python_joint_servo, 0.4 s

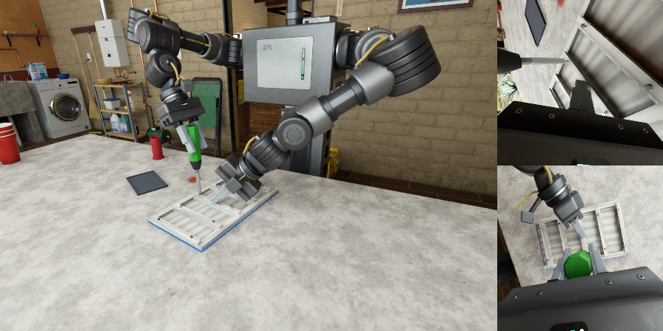R joints 105 17 -109 89 -49 20 84, 574 -19 167, 2 45 -89, 100 -5 0, 31. L joints 89 26 -123 95 -12 -1 -4, 580 34 31, 23 -67 -70, -23 66 -71, 0. Torso joints 654. Base. Camera 1031 457 388, -75 -52 -40, -56 83 -3
right.servo_j([1.836, 0.291, -1.896, 1.558, -0.848, 0.351, 1.458])
right.gripper.move(0.031)
left.servo_j([1.560, 0.447, -2.140, 1.660, -0.211, -0.010, -0.071])
left.gripper.move(0.000)
torso.move(0.654)
base.move(0.000, 0.000, 0.000)

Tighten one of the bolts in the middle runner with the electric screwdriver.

right.servo_j([1.826, 0.289, -1.900, 1.550, -0.844, 0.346, 1.450])
right.gripper.move(0.000)
left.servo_j([1.553, 0.438, -2.142, 1.648, -0.214, -0.008, -0.070])
